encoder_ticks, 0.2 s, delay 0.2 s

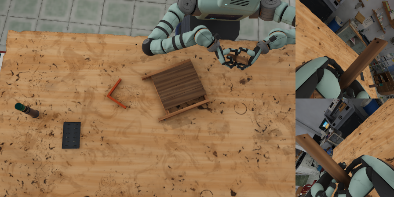R joints 94 58 -25 126 95 -73 168, 500 7 346, -2 100 -1, 87 1 -50, 12, tips 14 22 90, 15 55 91, 6 38 53. L joints 131 79 -73 125 92 -36 166, 505 -8 360, 0 -100 0, -87 0 50, 25, tips 13 -13 91, 13 -65 92, 5 -36 62. Torso joints 79. Base. Camera 1000 -395 1466, -25 -1 -97, -5 100 1
3118,2712,1758,3477,3124,1212,3961,12,14,22,90,15,55,91,6,38,53,3534,2949,1219,3469,3092,1642,3935,25,13,-13,91,13,-65,92,5,-36,62,79,0,0,2048

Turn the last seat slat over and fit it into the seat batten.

3118,2712,1758,3477,3123,1212,3961,0,15,32,86,17,44,86,6,37,53,3531,2956,1220,3471,3100,1645,3924,25,13,-13,91,13,-65,92,5,-37,62,79,0,0,2048
